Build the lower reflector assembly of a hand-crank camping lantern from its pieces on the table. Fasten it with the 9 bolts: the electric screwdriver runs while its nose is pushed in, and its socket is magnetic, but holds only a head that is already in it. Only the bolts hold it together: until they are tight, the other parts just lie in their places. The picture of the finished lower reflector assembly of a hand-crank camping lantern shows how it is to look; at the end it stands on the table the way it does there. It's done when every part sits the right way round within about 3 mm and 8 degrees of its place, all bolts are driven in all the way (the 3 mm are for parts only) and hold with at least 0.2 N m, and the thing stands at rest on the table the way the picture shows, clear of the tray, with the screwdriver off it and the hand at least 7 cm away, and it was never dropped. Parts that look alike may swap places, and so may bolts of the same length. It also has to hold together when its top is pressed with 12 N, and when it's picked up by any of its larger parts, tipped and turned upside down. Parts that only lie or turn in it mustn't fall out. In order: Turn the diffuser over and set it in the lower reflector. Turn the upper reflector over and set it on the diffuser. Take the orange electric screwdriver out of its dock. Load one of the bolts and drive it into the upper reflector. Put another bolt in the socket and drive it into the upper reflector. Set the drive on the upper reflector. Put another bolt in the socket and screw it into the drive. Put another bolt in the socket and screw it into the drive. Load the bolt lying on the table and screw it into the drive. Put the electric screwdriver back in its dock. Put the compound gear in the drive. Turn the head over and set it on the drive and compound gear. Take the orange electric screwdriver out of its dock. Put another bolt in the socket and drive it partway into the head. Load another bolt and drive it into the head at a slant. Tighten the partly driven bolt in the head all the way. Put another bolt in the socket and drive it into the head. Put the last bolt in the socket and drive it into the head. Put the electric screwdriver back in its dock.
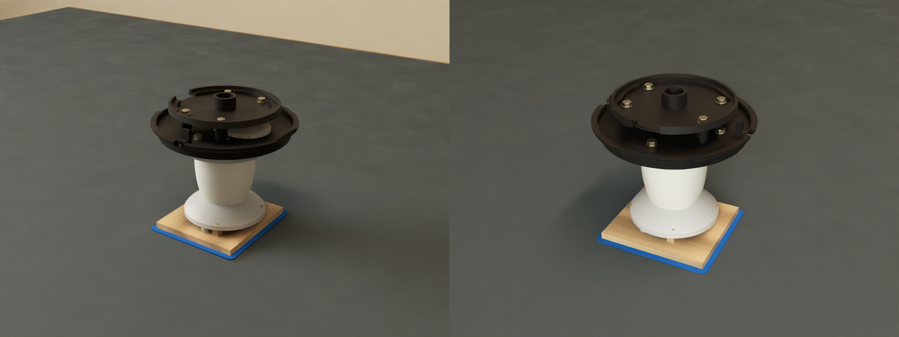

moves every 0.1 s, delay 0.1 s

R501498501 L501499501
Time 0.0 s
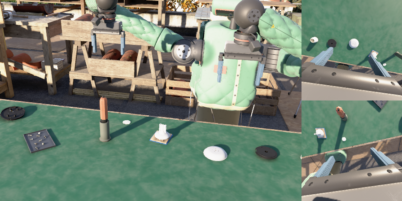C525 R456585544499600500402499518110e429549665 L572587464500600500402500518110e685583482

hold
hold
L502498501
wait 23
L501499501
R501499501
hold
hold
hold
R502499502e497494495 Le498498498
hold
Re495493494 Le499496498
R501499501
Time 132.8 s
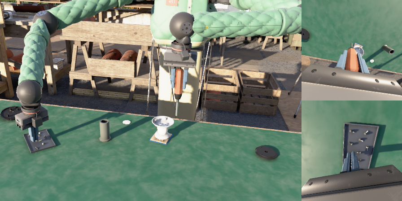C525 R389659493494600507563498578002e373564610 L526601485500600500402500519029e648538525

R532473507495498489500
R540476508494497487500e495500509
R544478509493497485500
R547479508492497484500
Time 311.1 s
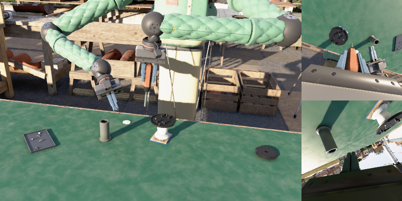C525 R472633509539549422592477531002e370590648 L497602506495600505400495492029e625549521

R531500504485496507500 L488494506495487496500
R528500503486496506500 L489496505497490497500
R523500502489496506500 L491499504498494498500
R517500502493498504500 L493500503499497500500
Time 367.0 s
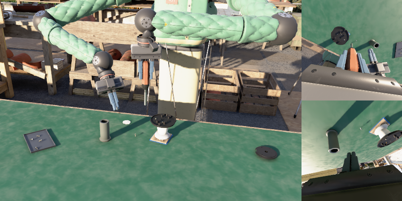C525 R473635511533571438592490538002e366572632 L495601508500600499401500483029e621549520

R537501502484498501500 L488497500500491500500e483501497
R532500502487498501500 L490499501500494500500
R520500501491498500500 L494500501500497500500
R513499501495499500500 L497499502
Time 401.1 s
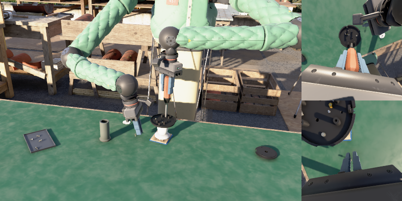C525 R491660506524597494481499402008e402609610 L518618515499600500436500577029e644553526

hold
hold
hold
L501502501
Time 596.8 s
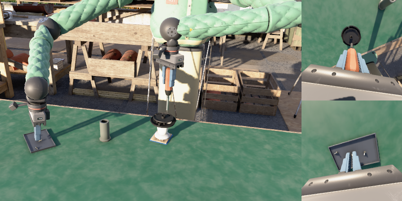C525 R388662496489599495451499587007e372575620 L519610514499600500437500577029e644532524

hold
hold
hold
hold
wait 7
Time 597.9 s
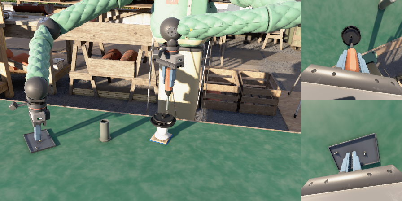C525 R388662496489599495451499587007e372575620 L519610514499600500437500577029e644532524

hold
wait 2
L502498501
L503501502
L503503502
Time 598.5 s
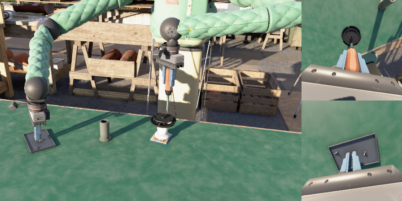C525 R388662496489599495451499587007e372575620 L519610514499600500437500577029e645532524

L502503502
L501502501
L501502501
L501501501
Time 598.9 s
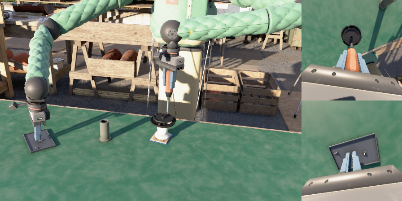C525 R388662496489599495451499587007e372575620 L519612515499600500437500577029e645533524

hold
L501499501
L501499501
L501499501
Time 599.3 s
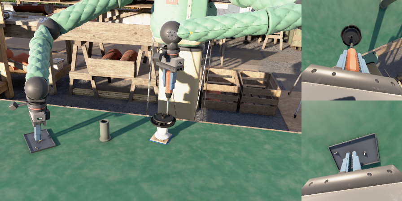C525 R389662496489599495451499587007e372575620 L519613515499600500437500577029e645534524

L501499501
hold
hold
hold
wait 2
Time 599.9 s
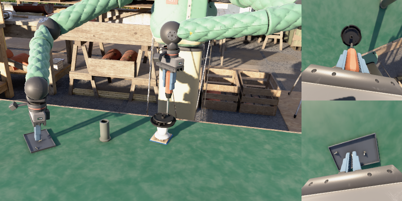C525 R388662496489599495451499587007e372575620 L519613515499600500437500577029e645534524

hold
L502499500
L502499499
L502499500
L502499502499500500500
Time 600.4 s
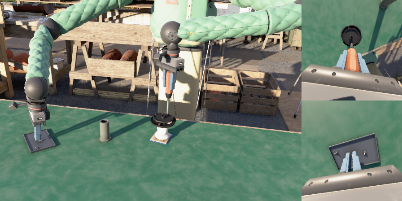C525 R388662496489599495451499587007e372575620 L519613514499600500437500577029e645534524

L501498503
L500498503e493500498
L499498501
L499498500
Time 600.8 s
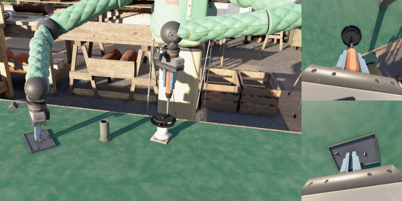C525 R388662496489599495451499587007e373575620 L519613515499600499437500577029e644533524

L501499500
L503499500
L503499501
L503499502
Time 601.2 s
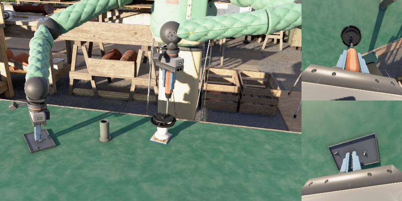C525 R388662496489599495451499587007e373575620 L519613514499600499437500577029e645533524

hold
L501499502
hold
L500499501
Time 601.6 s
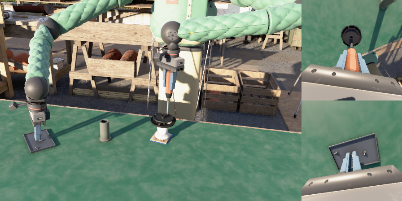C525 R388662496489599495451499587007e373575620 L519613515499600499437500577029e645533524

hold
L501500502
hold
hold
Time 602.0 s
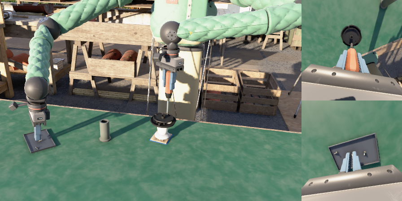C525 R388662496489599495451499587007e373575620 L519613515500600499437501577029e645533524

L501500501
hold
hold
hold
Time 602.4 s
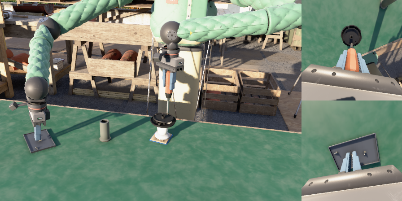C525 R388662496489599495451499587007e373575620 L519613515500600499437501577029e645533524

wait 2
L501497501
L501495501
L501493501
L501493501
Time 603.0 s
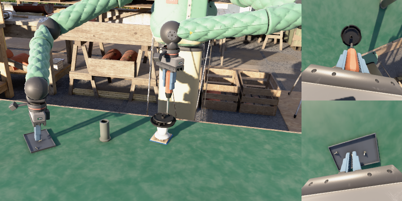C525 R388662496489599495451499587007e373575620 L519612515499600499437500577029e645533524

hold
hold
hold
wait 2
L499497499
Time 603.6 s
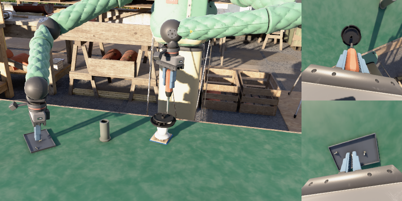C525 R388662496489599495451499587007e373575620 L519611515499600499437500577029e645533524

L497496498
L498498499
L500501500
L502502501
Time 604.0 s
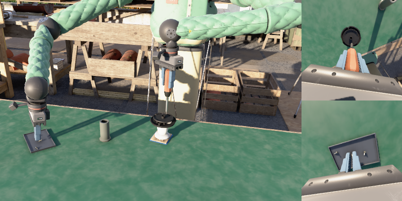C525 R388662496489599495451499587007e373575620 L518611514499600499437500577029e644533523

hold
L502499501
L501499501
L501500502
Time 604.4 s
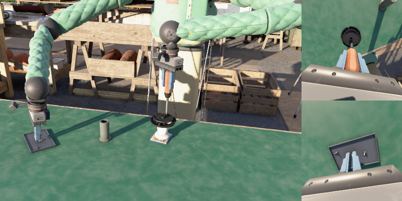C525 R389662496489599495451499587007e373575620 L518612514499600499437500577029e644534523

L501500502
L501500501
hold
L502500501
